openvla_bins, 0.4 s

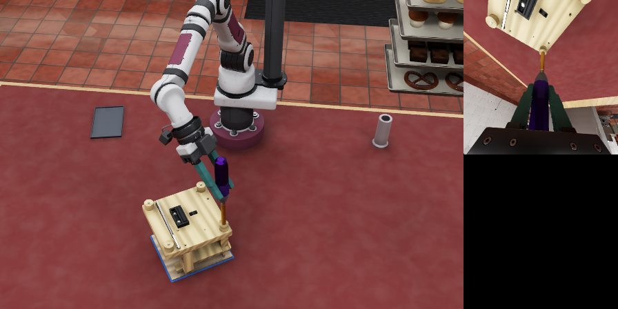R -20 76 1293, 47 82 32, 60 -57 56, 29. Camera 1224, -1 -71 -70

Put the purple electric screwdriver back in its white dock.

143 96 114 128 114 116 0
